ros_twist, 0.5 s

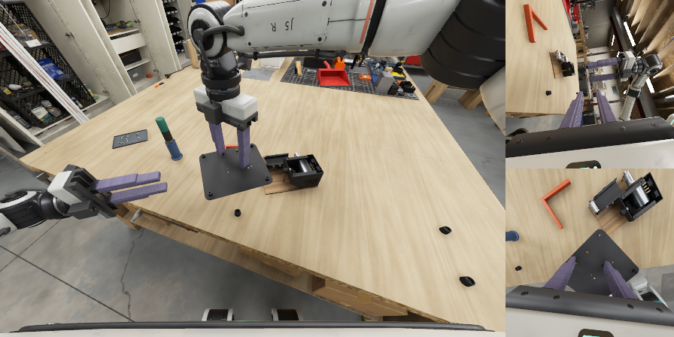R 470 54 205, 0 -1 -100, -59 -81 0, 69. L 390 223 195, 27 -96 0, 0 0 100, 30. Base. Head 0 48. Camera 149 0 513, 67 0 -74, 0 -100 0

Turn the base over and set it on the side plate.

right_twist: {linear: {x: 0.000, y: 0.028, z: 0.006}, angular: {x: 0.01, y: 0.00, z: -0.06}}
right_gripper: {position: 0.060}
left_twist: {linear: {x: 0.000, y: 0.000, z: 0.000}, angular: {x: 0.00, y: 0.00, z: 0.00}}
left_gripper: {position: 0.030}
cmd_vel: {linear: {x: 0.000, y: 0.000}, angular: {z: 0.000}}
head: {pan: 0.00, tilt: 0.00}
